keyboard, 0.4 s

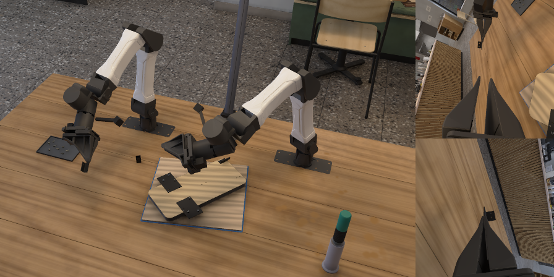R -347 971 1058, -10 47 -87, -28 -86 -43, 0. L -108 898 1033, -93 37 3, 36 87 33, 15. Camera 1150, 1 64 77, 100 -1 0

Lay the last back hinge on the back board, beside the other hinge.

R> d86 r29 s15 k9 q11 l7 x1
